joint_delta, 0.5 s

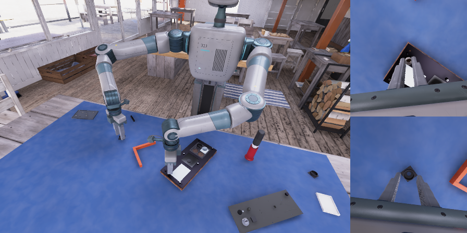R joints 70 65 -93 104 -104 71 -112, 525 -432 28, 0 0 -100, 44 90 0, 45. L joints 74 0 -92 62 -104 81 -8, 659 -77 34, 0 1 -100, -95 -31 0, 17. Torso joints 726. Base. Camera 1121 57 726, -77 -20 -61, -29 96 4

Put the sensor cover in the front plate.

R493497498495495492500500 L500500500500500500500483 B500500500
